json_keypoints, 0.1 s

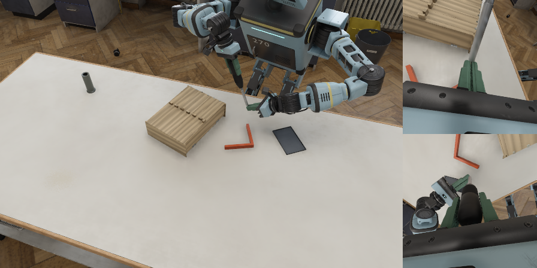R 511 16 299, 0 42 -91, -34 -86 -39, 36. L 511 104 135, 0 -83 -56, -100 0 0, 1. Base. Camera 1454 501 1107, -54 -38 -75, -56 83 -2
{"right": {"points": [511.3, -34.1, 408.3, 520.4, 40.1, 310.4, 501.6, -7.7, 288.4]}, "left": {"points": [510.7, 202.6, 203.2, 499.9, 103.5, 135.5, 521.2, 103.6, 135.4]}, "base": [0.0, 0.0, 0.000]}

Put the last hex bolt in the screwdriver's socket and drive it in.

{"right": {"points": [509.9, -34.1, 409.3, 513.8, 24.9, 304.4, 508.1, 7.5, 296.3]}, "left": {"points": [510.8, 202.6, 202.9, 500.6, 103.5, 135.2, 520.7, 103.5, 135.1]}, "base": [-0.1, 0.1, 0.000]}
